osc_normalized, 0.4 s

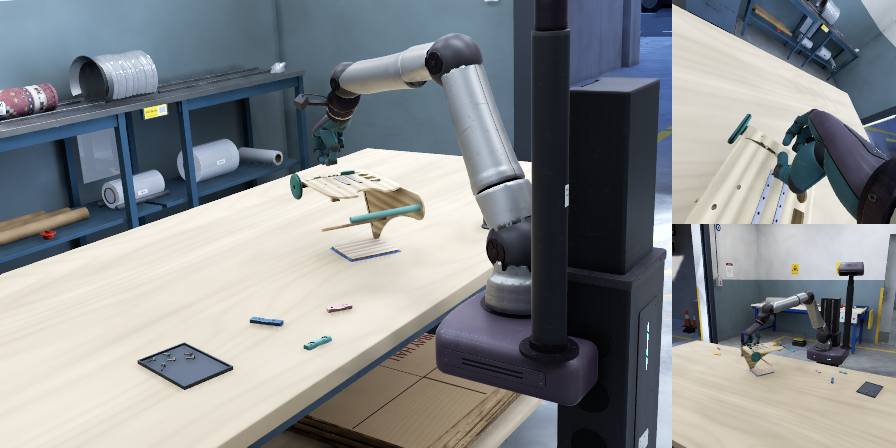R 658 -224 192, 0 0 -100, 88 -47 0, 3, tips 17 34 107, 18 60 108, 7 44 74, -10 40 66, -21 39 60. Base. Camera -560 1277 622, 60 -75 -28, -79 -61 -6

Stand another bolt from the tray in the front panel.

[0.048, 0.066, -0.030, 0.000, 0.001, -0.175, 0.95, 0.000, 0.000, 0.000, 0.000, 0.000, 0.000, 0.000, 0.000, 0.000, 0.000, 0.000, 0.000, 0.000, 0.000, 0.000, 0.000, 0.000, 0.000]
